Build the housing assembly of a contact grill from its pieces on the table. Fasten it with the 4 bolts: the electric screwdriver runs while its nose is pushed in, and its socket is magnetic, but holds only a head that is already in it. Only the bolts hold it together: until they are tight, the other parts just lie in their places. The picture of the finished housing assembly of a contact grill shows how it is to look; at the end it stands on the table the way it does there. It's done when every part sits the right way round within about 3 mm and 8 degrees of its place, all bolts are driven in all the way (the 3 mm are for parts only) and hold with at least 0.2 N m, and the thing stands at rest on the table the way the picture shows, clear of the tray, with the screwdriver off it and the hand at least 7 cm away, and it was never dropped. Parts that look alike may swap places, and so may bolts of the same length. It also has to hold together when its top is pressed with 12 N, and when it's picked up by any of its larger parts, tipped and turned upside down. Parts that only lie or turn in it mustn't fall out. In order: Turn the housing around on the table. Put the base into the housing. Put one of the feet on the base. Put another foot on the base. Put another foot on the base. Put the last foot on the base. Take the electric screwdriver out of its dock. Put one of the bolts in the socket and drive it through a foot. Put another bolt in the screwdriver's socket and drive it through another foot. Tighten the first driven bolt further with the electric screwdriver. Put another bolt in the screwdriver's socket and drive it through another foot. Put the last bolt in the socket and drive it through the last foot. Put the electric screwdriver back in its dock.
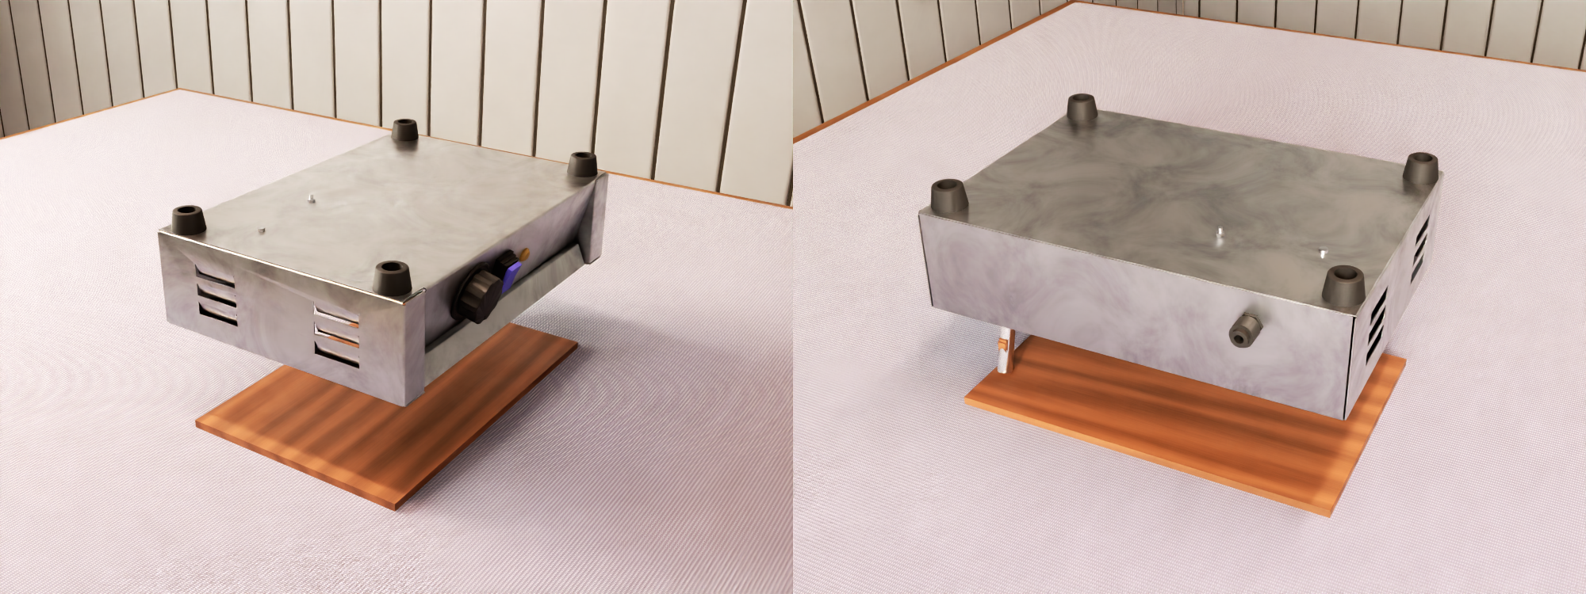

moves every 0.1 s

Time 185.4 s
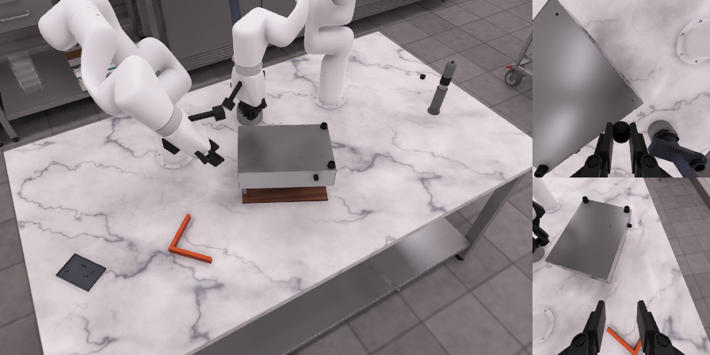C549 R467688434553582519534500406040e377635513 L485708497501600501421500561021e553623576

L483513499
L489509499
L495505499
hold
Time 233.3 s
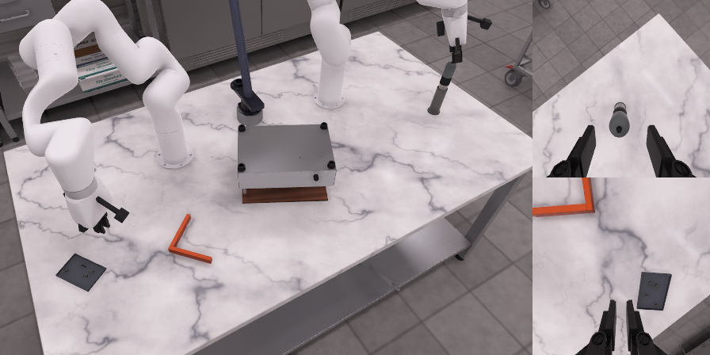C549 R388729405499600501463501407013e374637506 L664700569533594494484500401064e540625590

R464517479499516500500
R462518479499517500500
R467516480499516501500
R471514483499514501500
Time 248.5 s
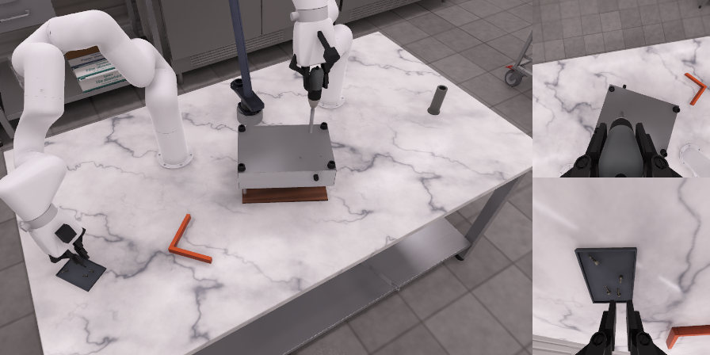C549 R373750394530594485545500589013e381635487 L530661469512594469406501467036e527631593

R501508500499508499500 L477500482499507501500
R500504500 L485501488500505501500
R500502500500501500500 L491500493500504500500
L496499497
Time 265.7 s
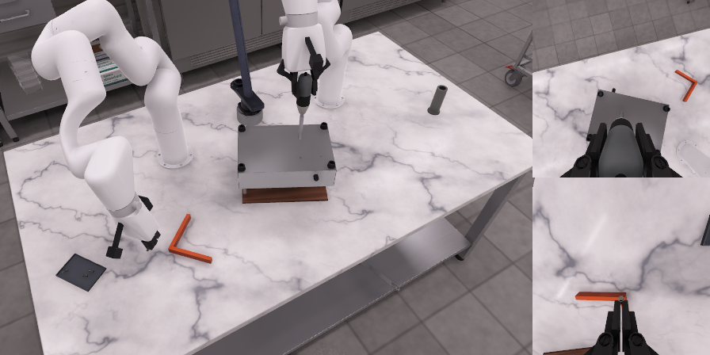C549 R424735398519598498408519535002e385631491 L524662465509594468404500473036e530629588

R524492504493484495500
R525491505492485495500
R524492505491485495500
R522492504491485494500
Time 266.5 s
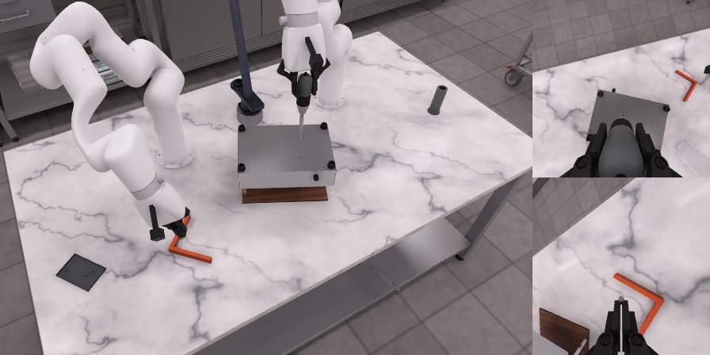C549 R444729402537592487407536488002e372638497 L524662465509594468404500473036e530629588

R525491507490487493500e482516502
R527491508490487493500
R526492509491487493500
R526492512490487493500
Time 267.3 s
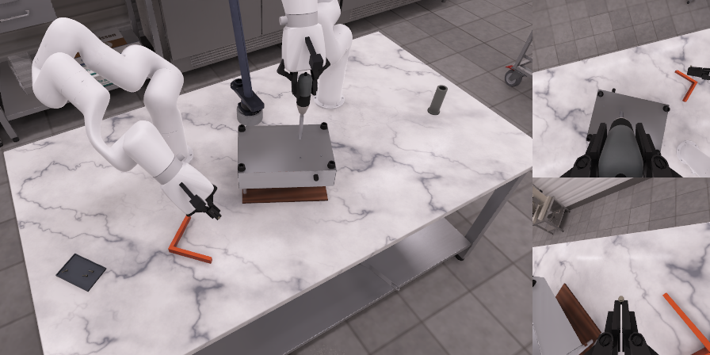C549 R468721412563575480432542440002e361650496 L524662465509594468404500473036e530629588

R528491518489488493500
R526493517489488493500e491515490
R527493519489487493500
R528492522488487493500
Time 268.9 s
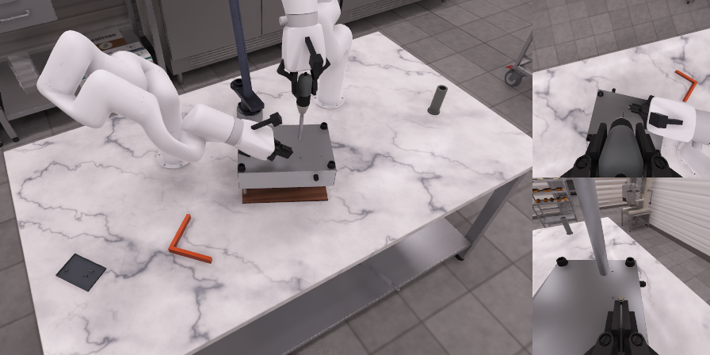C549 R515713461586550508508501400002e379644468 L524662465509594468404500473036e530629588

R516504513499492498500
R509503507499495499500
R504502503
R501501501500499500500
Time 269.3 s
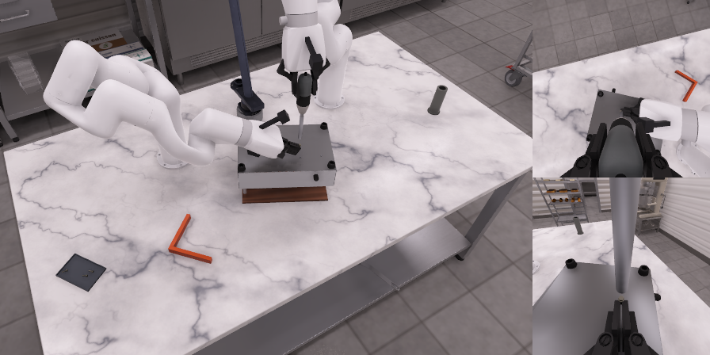C549 R520714465586549514517499401002e384646461 L524662465509594468404500473036e530629588

R500500500
hold
hold
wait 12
R500499500
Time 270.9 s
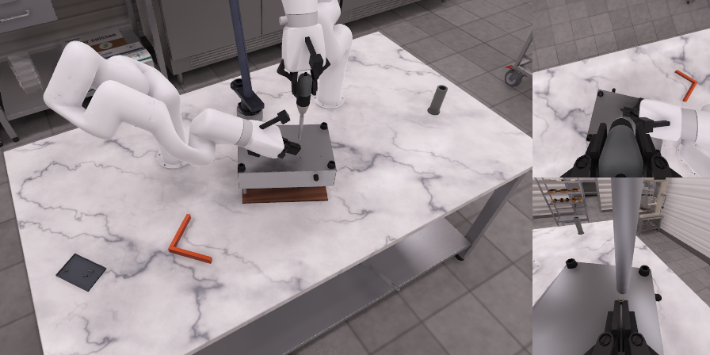C549 R520714465586549515517500402002e384647461 L524662465509594468404500473036e530629588

R499497499
R498495499
R498495499
R499495499
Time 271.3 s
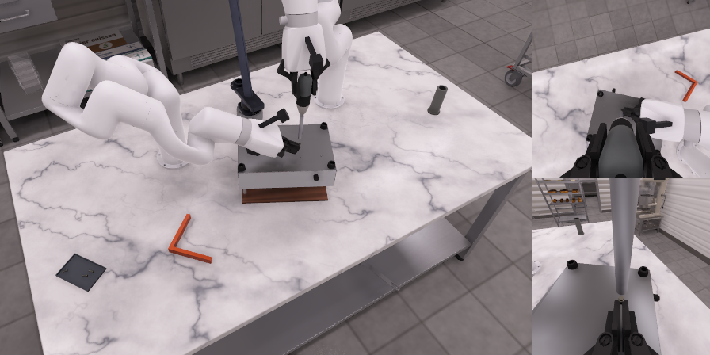C549 R520713465586549515517499401002e381648462 L524662465509594468404500473036e530629588

R500495499
R500494499
R499494498
R499494499
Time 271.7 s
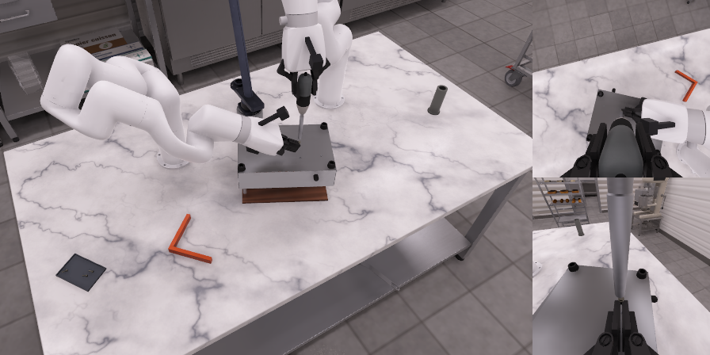C549 R519710464586549515517499401002e378650462 L524662465509594468404500473036e530629588

R499494500
R500495501
R500497501
hold
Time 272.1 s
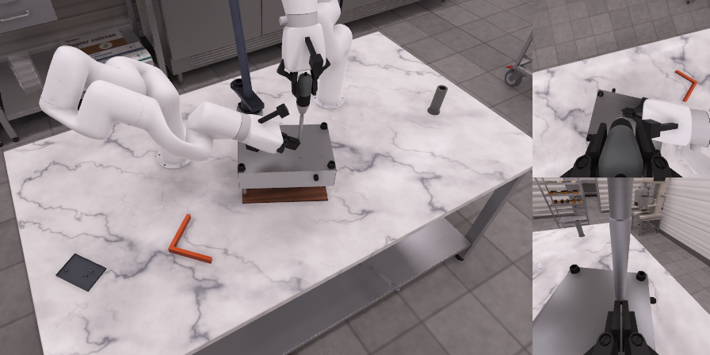C549 R519708465586549515517499401002e376651463 L524662465509594468404500473036e530629588

R500499500
R500499501
R500498500
hold
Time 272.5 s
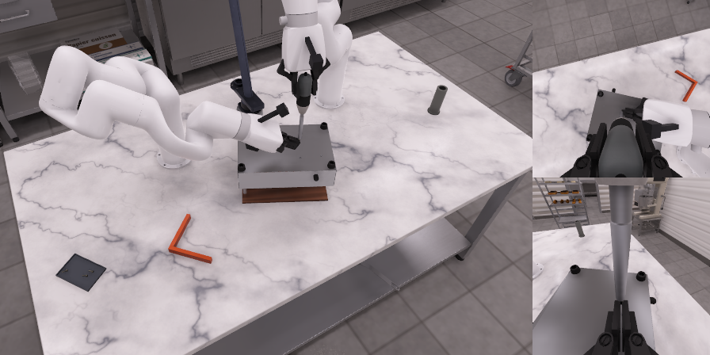C549 R519708465586549515517500401002e376651463 L524662465509594468404500473036e530629588

R500498501
hold
R500500500
L500500500
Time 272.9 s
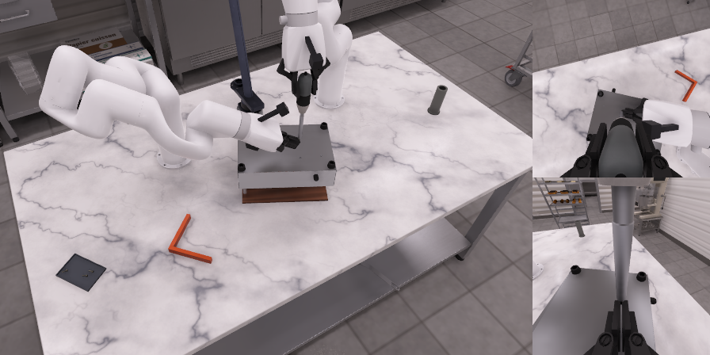C549 R519708465586549515517499401002e376651463 L524661465509594468404500473036e531629588

hold
hold
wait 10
L499500500
hold
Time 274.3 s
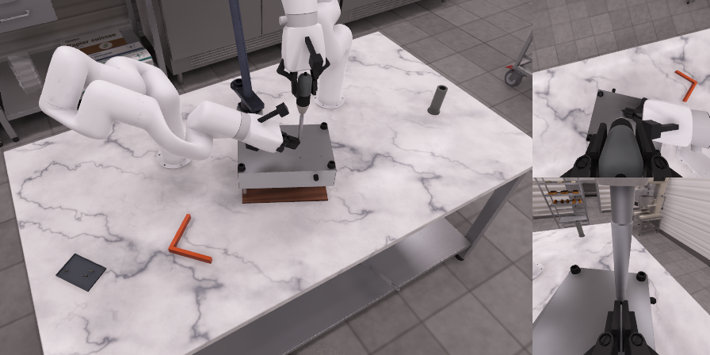C549 R519708465586549515517500401002e376651463 L524662465509594468404500473036e530629588

L500500500
hold
L501500500
hold
L500500501
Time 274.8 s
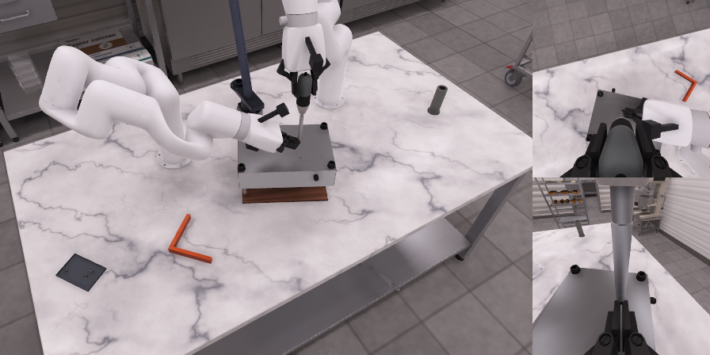C549 R519708465586549515517500401002e376651463 L524662465509594468404500474036e531629588

L499499502
hold
R500499500 L499500500
L501500498
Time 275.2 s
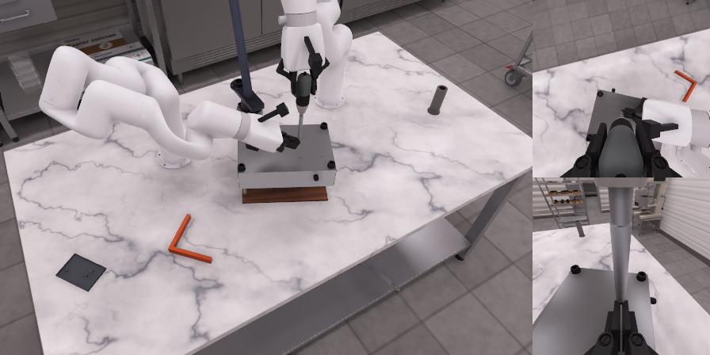C549 R519708465586549515517499402002e376651463 L523662465509594468404500473036e530629588

hold
hold
hold
L500499501
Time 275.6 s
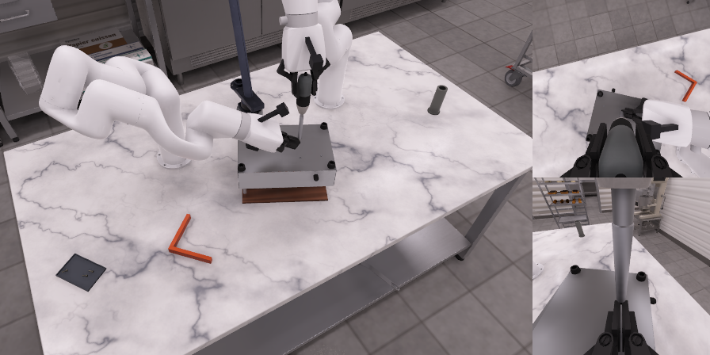C549 R519708465586549515517499401002e376651463 L524662464509594468404500473036e531629588

L500499502
hold
L500500500
hold
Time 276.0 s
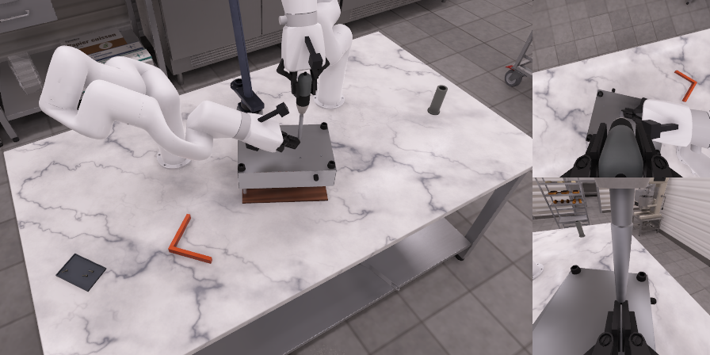C549 R519708465586549515517499402002e376651463 L524662465509594468404500474036e530629588

hold
hold
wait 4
Le542484495
L500499500500501500500
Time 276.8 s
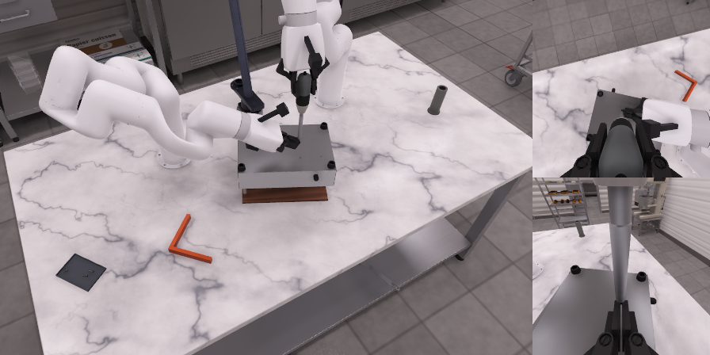C549 R519707465586549515517499401002e376651463 L523661465509594467403500474036e537626588

R500501500 L504502498501504500500
L496499501500510500500
R500499500 L501500500500510500500
R499499500 L501500499500510500500
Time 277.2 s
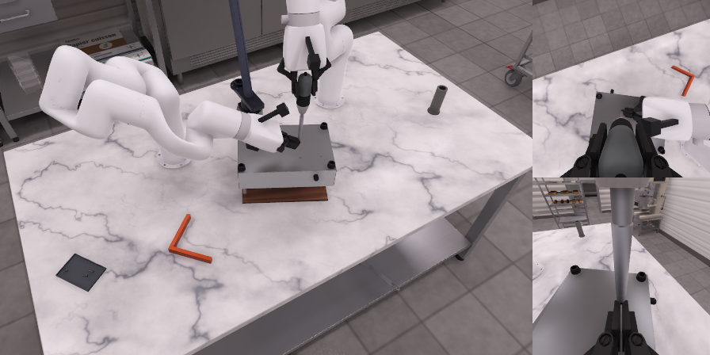C549 R519708465586549515517499401002e376651463 L524662465505594467401500484036e542625588

L500500500501510500500
L500499501500510499500
L501499500500510499500
L500499500500510499500
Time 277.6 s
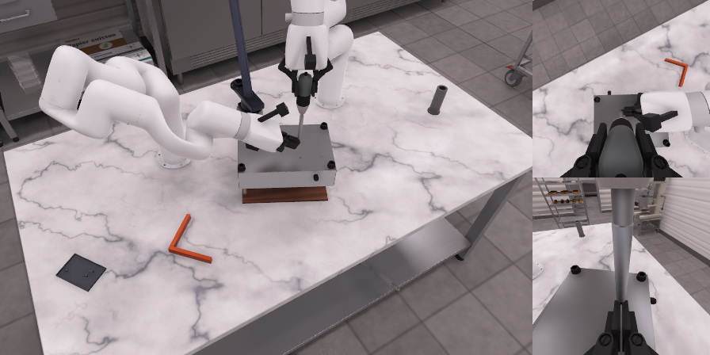C549 R519708465586549515517499401002e376651463 L523662465500594467400500499036e543624589

L501500500500510500500
L501500500500509500500
L501500500500505499500
hold
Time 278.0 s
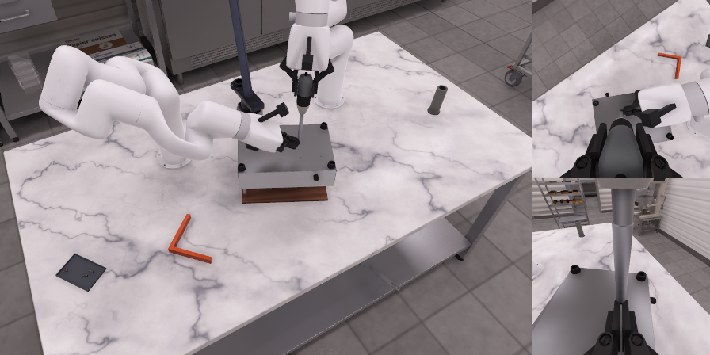C549 R519708465586549515517499401002e376651463 L524662465495594467401499511036e545624589

hold
hold
Le510498498
hold
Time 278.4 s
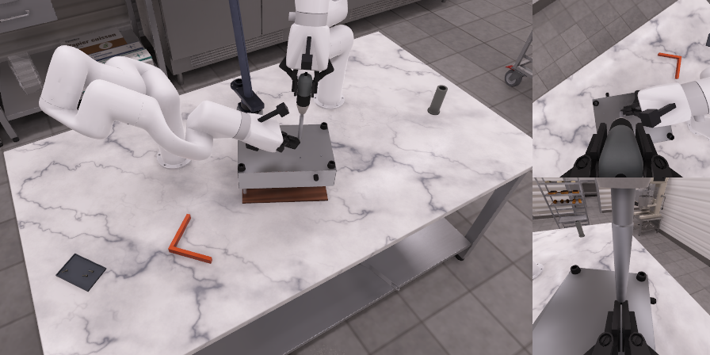C549 R519708465586549515517499401002e376651463 L524662465496594467401500511036e546624589

L501500500501504499500
L500499501500508499500
L501499501500509499500
L500500501500510499500
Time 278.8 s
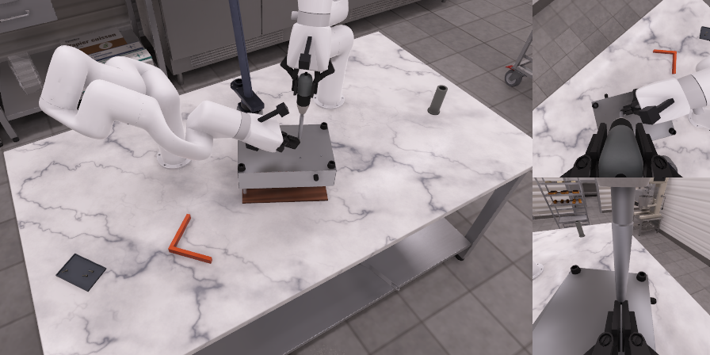C549 R519708465586549515517499401002e376651463 L523661465492594467403500523036e548623589

L500500500500510499500
L501500500501510499500
L500500500501510499500
L500500501500510499500
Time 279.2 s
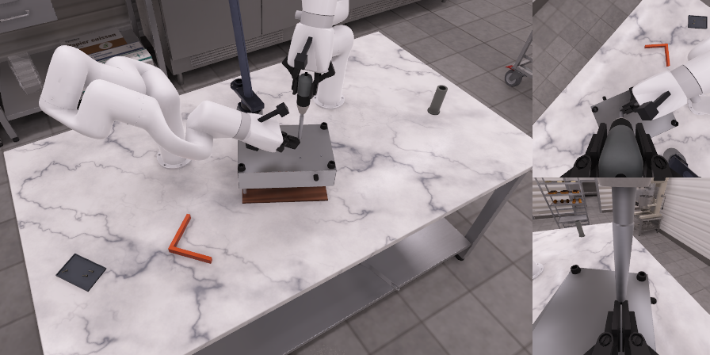C549 R519708465586549515517499401002e376651463 L523662465487594469407499537036e549623588

L500500501500511499500
L500499501500511499500
L501499500501507499500
hold
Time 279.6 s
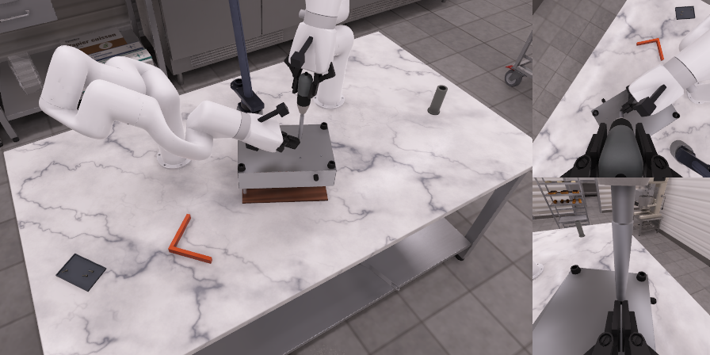C549 R519708465586549515517499401002e376651463 L524661465484594471412500548036e551623587

L500500500
R501500500
hold
R500499500 Le505499500
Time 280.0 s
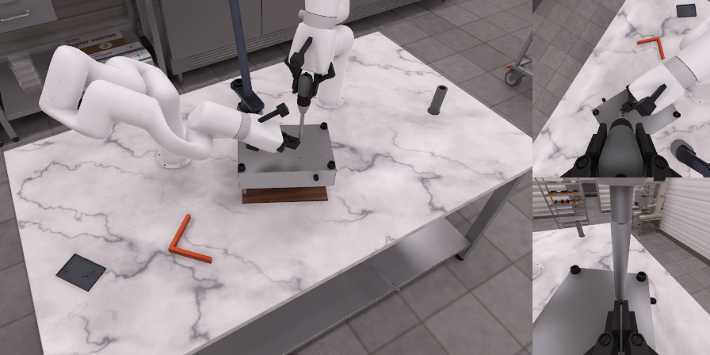C549 R519708465586549515517499401002e376651463 L523662465484594471412500548036e551623587

hold
L500500500500501500500
L501500500500505500500
L501500500500509500500
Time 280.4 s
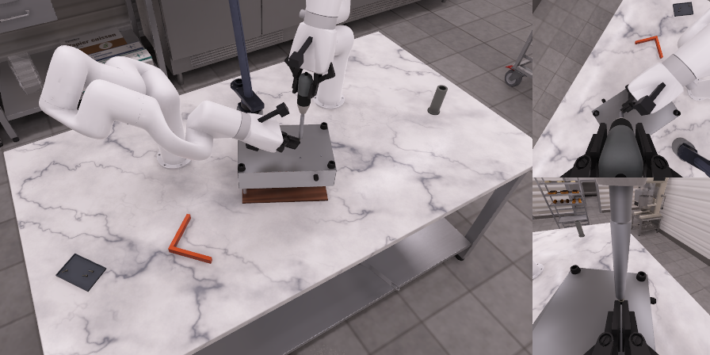C549 R519708465586549515517499401002e376651463 L524661465483594472415500552036e552622586

L501500500500510500500
R500500500 L500500501500511500500
L500499500500510500500
L500499500500510500500
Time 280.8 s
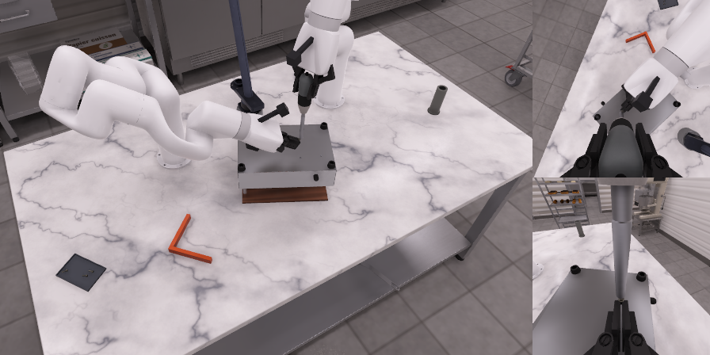C549 R519708465586549515517499401002e376651463 L524662465479594475424500565036e553622585

L499499500500510500500
L499499500500510501500
L500500500500511500500
L501500500500509500500
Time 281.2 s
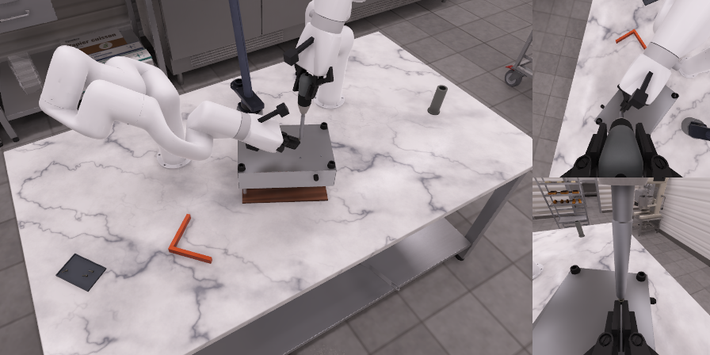C549 R519708465586549515517499401002e376651463 L524662465475594478435500576036e555622583

hold
hold
hold
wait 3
L500499500500496500500
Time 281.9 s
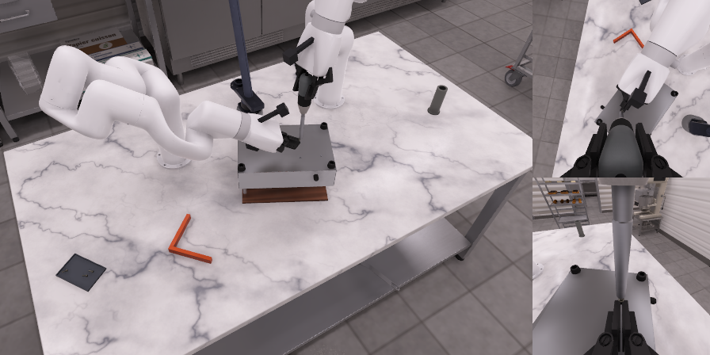C549 R519708465586549515517499401002e376651463 L524662465474594479437500577036e555622583

L501499500500492500500
L501500500500490500500
L501500500500490500500
L501500500500490500500
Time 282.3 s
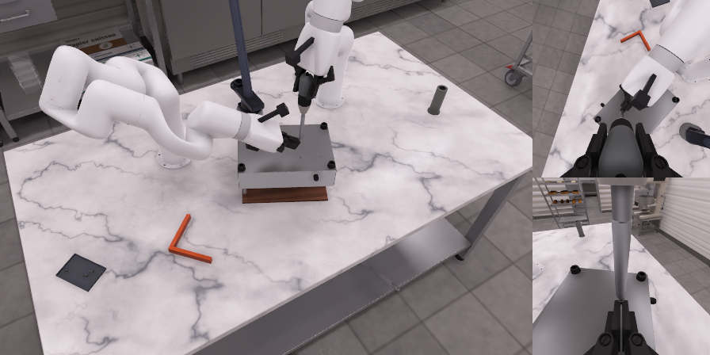C549 R519708465586549515517499401002e376651463 L524662465477594476427500568036e554622584

L501499500500490500500
L501499500500490500500
L500500500500490500500
L500499500500490500500
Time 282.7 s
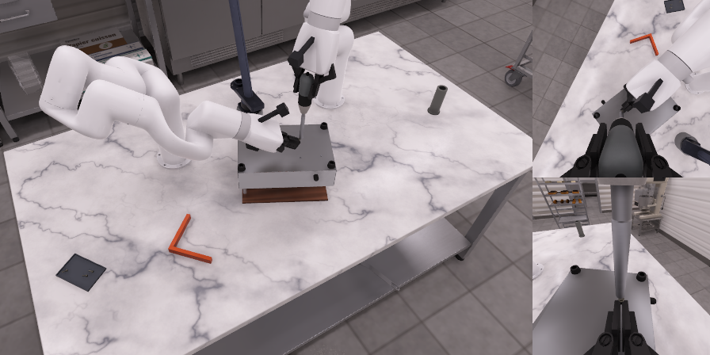C549 R519708465586549515517499401002e376651463 L524662465481594473417499556036e553622586

L500499500500490500500
hold
L500499500500498499500
hold
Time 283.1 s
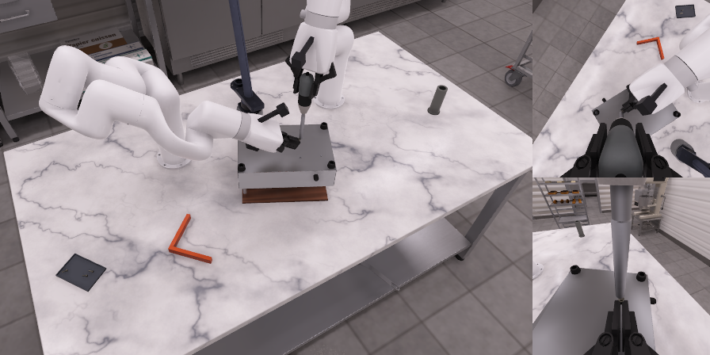C549 R519708465586549515517499401002e376651463 L524661465484594471412500548036e552622587

L500500500500500500500
hold
Le508499500
hold
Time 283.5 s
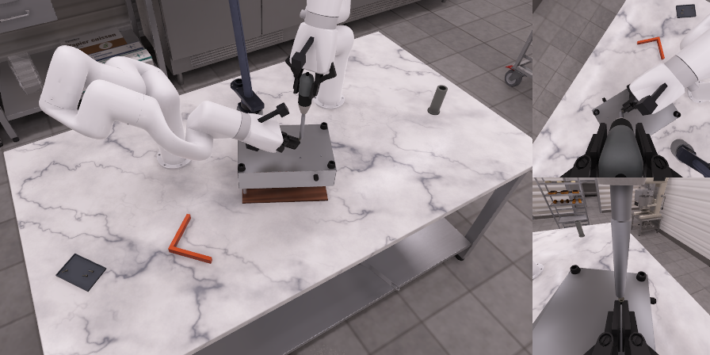C549 R519708465586549515517499401002e376651463 L524662465484594471412500548036e553622587

L500499500500497500500
L501499501500493500500
L501499501500491500500
L501500500500490500500
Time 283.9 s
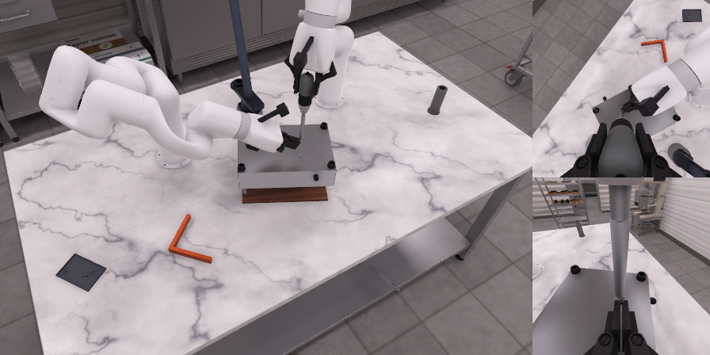C549 R519708465586549515517499401002e376651463 L524661465486594470409500541036e554622587

L501500500500490500500
L500499501500490499500
L500499500500490499500
L500500500500490500500
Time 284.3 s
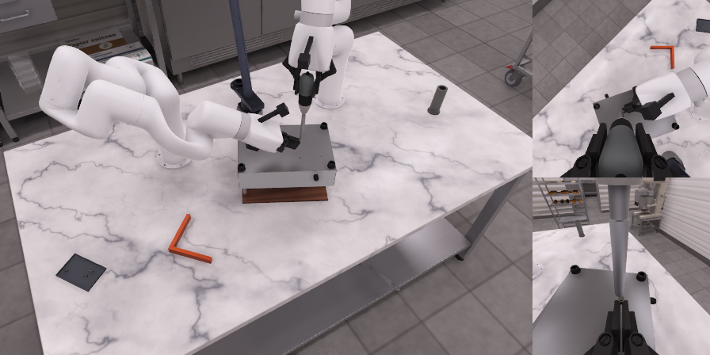C549 R519708465586549515517499401002e376651463 L525662465492594468403500526036e553622588

L500500500500490500500
L500499500500490500500
L500499500500492500500
hold
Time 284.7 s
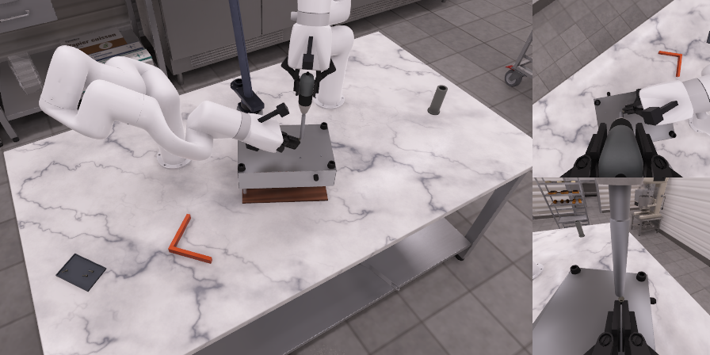C549 R519708465586549515517499401002e376651463 L525662465496594467401500512036e552622588

hold
hold
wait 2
L500499500500499500500
L501499500500495500500
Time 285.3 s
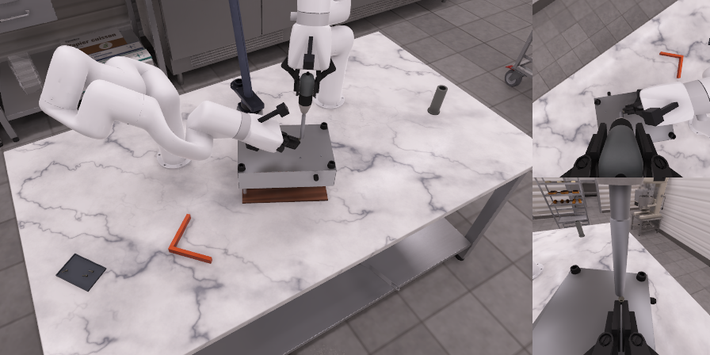C549 R519708465586549515517499401002e376651463 L525662465497594467401500510036e552622588

L501499500500492500500
L501499500500490500500
L501500500500490500500
L500500500500490500500
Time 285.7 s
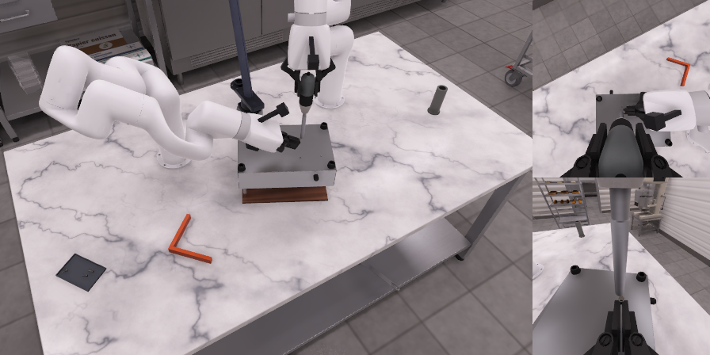C549 R519708465586549515517499401002e376651463 L525662465502594467400500496036e552623587

L500499500500490500500
L500498500500490500500
L500499500500490500500
L500500500500490500500
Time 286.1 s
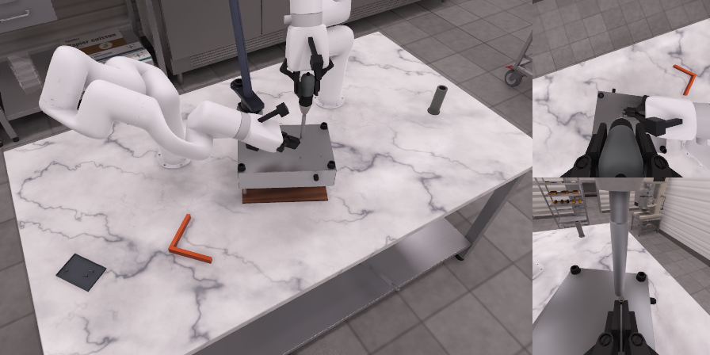C549 R519708465586549515517499401002e376651463 L525662465507595468402500480036e552623586

L500499500499490500500
hold
hold
hold
hold
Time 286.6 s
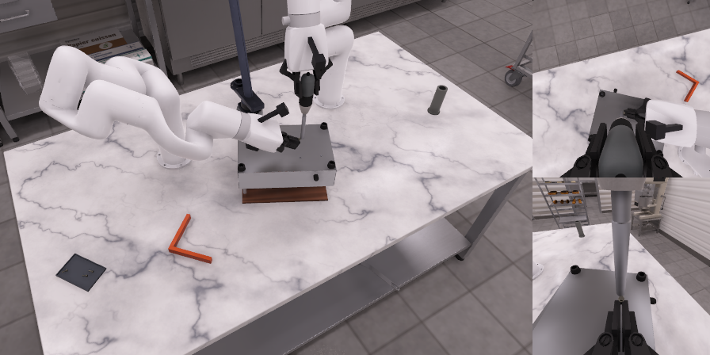C549 R519708465586549515517499401002e376651463 L525662465509594468404500474036e552623586

Le505499498
hold
hold
hold
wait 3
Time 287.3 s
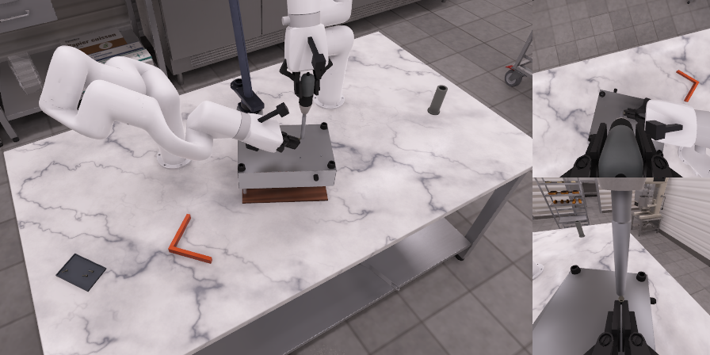C549 R519708465586549515517499401002e376651463 L525662465509594468404501474036e553622585

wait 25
R499500501500500500514
R499501501500500500507
R500500500
hold
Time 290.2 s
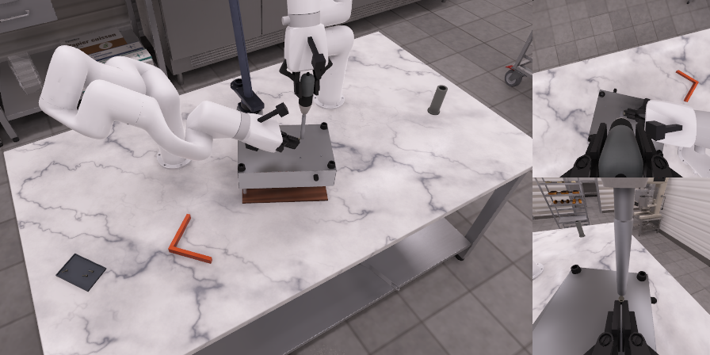C549 R519708465586549515517499401002e376651463 L525662465509594468403500474036e553622585

hold
hold
hold
hold
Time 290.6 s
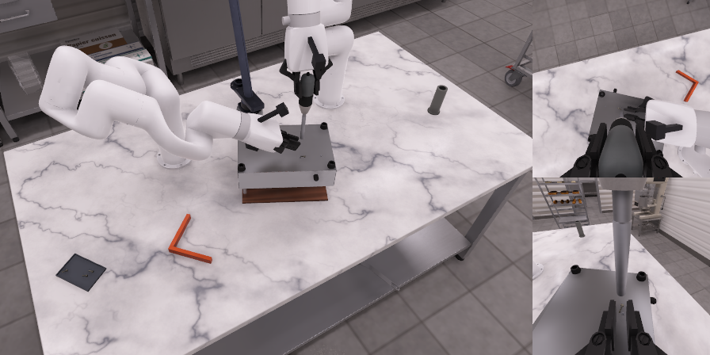C549 R519708465586549515517499401013e376651463 L525662465509594468404500474036e553622585

hold
R498502500
R496504499
R493503498500500501500
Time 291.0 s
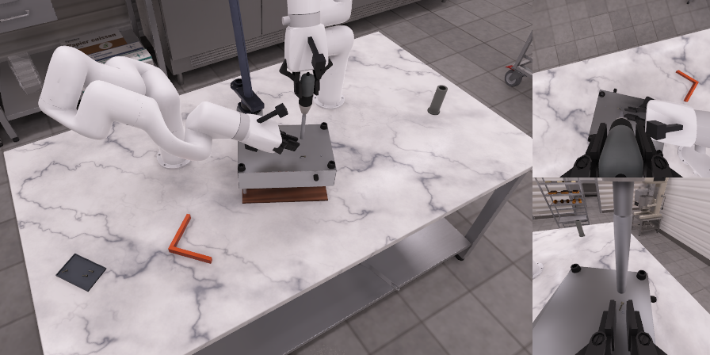C549 R518708465586549515517499401013e375652463 L525662465509594468404500474036e553622585

R489499495500500503500
R479497491499501506500 L502499500
R469496486499502509500 L506499499
R461497483499502511500 L512500496
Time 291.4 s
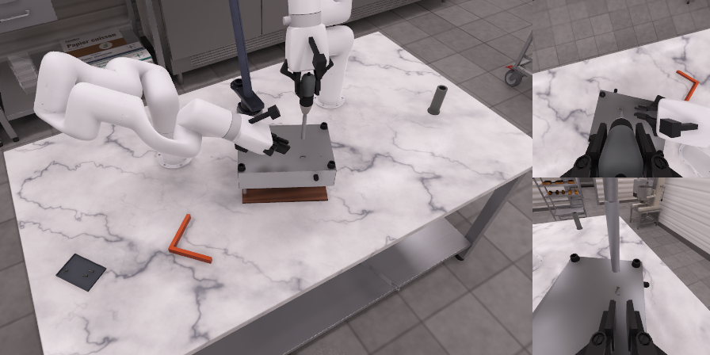C549 R510708461582556512515499401013e363660470 L526662465509594468403500474036e553622585

R456497481498502512500 L518502493
R455499481498502513500 L524506490501500500500
R455500479499502513500e482521533 L529509488
R455502477500502513500 L530514488
